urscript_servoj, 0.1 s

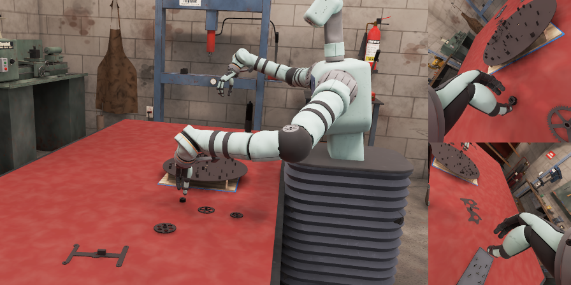R joints 31 81 0 71 137 -100 -21, 489 -526 232, 0 0 -100, 72 70 0, 27, tips 13 20 105, 20 59 106, 5 59 105. L joints 34 67 -31 92 114 -66 -29, 499 318 44, 0 0 -100, -49 87 -1, 30, tips 13 -19 105, 20 -60 106, 6 -61 106. Torso joints 213. Base. Camera 241 1485 501, 14 -96 -25, -99 -16 5
servoj([0.5381, 1.4188, -0.0076, 1.2454, 2.3858, -1.7479, -0.3641]) # right
rq_move(170) # right
set_thumb([0.013, 0.020, 0.105]) # right
set_index([0.020, 0.059, 0.106]) # right
set_middle([0.005, 0.059, 0.105]) # right
servoj([0.5897, 1.1713, -0.5472, 1.6030, 1.9950, -1.1442, -0.5069]) # left
rq_move(161) # left
set_thumb([0.013, -0.019, 0.105]) # left
set_index([0.020, -0.060, 0.106]) # left
set_middle([0.006, -0.061, 0.106]) # left
set_torso([0.213])
set_base([0.000, 0.000, 0.0000])

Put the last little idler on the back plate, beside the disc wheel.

servoj([0.5366, 1.4195, -0.0066, 1.2464, 2.3861, -1.7475, -0.3640]) # right
rq_move(169) # right
servoj([0.5792, 1.1510, -0.5518, 1.5875, 1.9721, -1.1288, -0.5249]) # left
rq_move(160) # left
set_thumb([0.013, -0.018, 0.105]) # left
set_index([0.020, -0.061, 0.105]) # left
